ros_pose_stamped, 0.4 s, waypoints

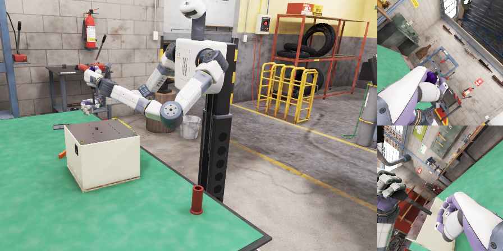R 584 -92 216, -15 99 1, 99 15 -1, 0, tips 18 39 106, 20 51 107, 7 43 69, -10 41 62, -22 40 56. L 552 -134 397, -41 -91 9, -91 40 -13, 0, tips 35 -64 102, 20 -38 68, 5 -37 67, -9 -33 63, -22 -31 61. Base. Camera 851 1444 655, -45 -83 -32, -89 46 5
right_pose: {position: {x: 0.5837, y: -0.0922, z: 0.2162}, orientation: {x: -0.463, y: -0.529, z: -0.461, w: 0.541}}
right_gripper: {position: 0.0000}
right_thumb: {thumb_x: 0.0178, thumb_y: 0.0390, thumb_z: 0.1056}
right_index: {index_x: 0.0196, index_y: 0.0506, index_z: 0.1072}
right_middle: {middle_x: 0.0067, middle_y: 0.0432, middle_z: 0.0694}
right_ring: {ring_x: -0.0099, ring_y: 0.0413, ring_z: 0.0617}
right_little: {little_x: -0.0216, little_y: 0.0399, little_z: 0.0559}
left_pose: {position: {x: 0.5519, y: -0.1336, z: 0.3971}, orientation: {x: 0.326, y: -0.591, z: 0.440, w: 0.593}}
left_gripper: {position: 0.0000}
left_thumb: {thumb_x: 0.0351, thumb_y: -0.0642, thumb_z: 0.1024}
left_index: {index_x: 0.0200, index_y: -0.0378, index_z: 0.0676}
left_middle: {middle_x: 0.0054, middle_y: -0.0366, middle_z: 0.0675}
left_ring: {ring_x: -0.0092, ring_y: -0.0326, ring_z: 0.0630}
left_little: {little_x: -0.0219, little_y: -0.0310, little_z: 0.0607}
base: {forward: 0.0000, left: 0.0000, turn_left: 0.000}

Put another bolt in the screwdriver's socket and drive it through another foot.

right_pose: {position: {x: 0.5844, y: -0.1038, z: 0.1770}, orientation: {x: -0.500, y: -0.589, z: -0.439, w: 0.459}}
right_thumb: {thumb_x: 0.0178, thumb_y: 0.0363, thumb_z: 0.1066}
right_index: {index_x: 0.0186, index_y: 0.0578, index_z: 0.1080}
right_middle: {middle_x: 0.0060, middle_y: 0.0439, middle_z: 0.0741}
right_ring: {ring_x: -0.0099, ring_y: 0.0418, ring_z: 0.0641}
right_little: {little_x: -0.0213, little_y: 0.0388, little_z: 0.0595}
left_pose: {position: {x: 0.5645, y: -0.0895, z: 0.3989}, orientation: {x: 0.367, y: -0.569, z: 0.476, w: 0.561}}
left_thumb: {thumb_x: 0.0339, thumb_y: -0.0652, thumb_z: 0.1020}
left_index: {index_x: 0.0207, index_y: -0.0439, index_z: 0.0578}
left_middle: {middle_x: 0.0052, middle_y: -0.0457, middle_z: 0.0586}
left_ring: {ring_x: -0.0105, ring_y: -0.0435, ring_z: 0.0539}
left_little: {little_x: -0.0228, little_y: -0.0419, little_z: 0.0476}
base: {forward: 0.0001, left: -0.0002, turn_left: 0.000}
